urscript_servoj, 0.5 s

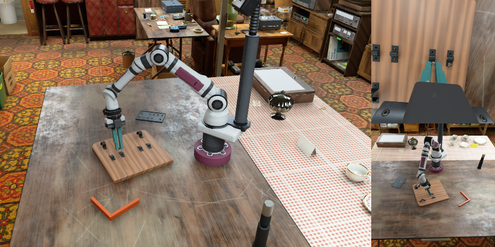R joints 64 47 90 1 62 -155, 240 -349 54, 16 24 -96, 89 -46 3, 8. Camera 1142 506 932, -74 -42 -52, -51 86 3
servoj([1.1113, 0.8265, 1.5621, 0.0211, 1.0832, -2.7067])
rq_move(229)

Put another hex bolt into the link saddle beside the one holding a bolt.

servoj([1.1111, 0.8416, 1.5687, 0.0364, 1.0534, -2.7047])
rq_move(255)
